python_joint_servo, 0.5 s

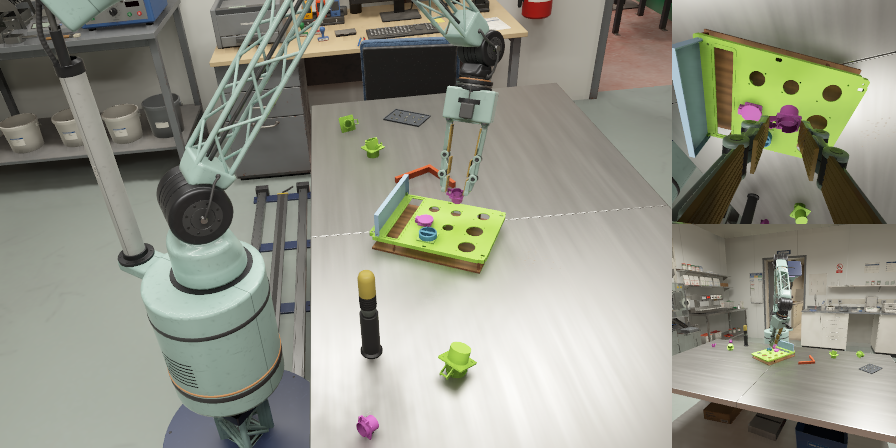R joints 31 36 103 -15 62 146, 541 -396 903, -41 -2 -91, 20 -98 -7, 43. Torso joints 6. Base. Camera -683 -900 1708, 66 49 -57, 54 -84 -9
arm.servo_j([0.541, 0.620, 1.806, -0.260, 1.084, 2.553])
arm.gripper.move(0.043)
torso.move(0.006)
base.move(0.000, 0.000, 0.000)

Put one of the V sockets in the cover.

arm.servo_j([0.513, 0.675, 1.813, -0.275, 1.027, 2.705])
arm.gripper.move(0.034)
